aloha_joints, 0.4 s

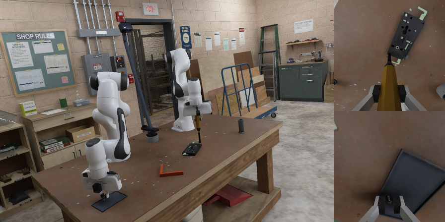R joints -17 32 -20 128 28 23 -179, 460 -705 28, 0 0 -100, 88 48 0, 13. L joints -35 -2 71 140 4 41 -11, 444 75 206, -1 0 -100, -70 -71 0, 28. Camera 1510 -1163 643, -73 66 -21, 69 72 -13
[-0.605, -0.041, 1.246, 2.444, 0.061, 0.715, -0.190, 0.35, -0.301, 0.567, -0.352, 2.241, 0.494, 0.404, -3.133, 0.17]

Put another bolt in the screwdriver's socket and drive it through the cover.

[-0.603, -0.044, 1.250, 2.448, 0.053, 0.708, -0.178, 0.00, -0.301, 0.566, -0.352, 2.241, 0.494, 0.404, -3.132, 0.17]
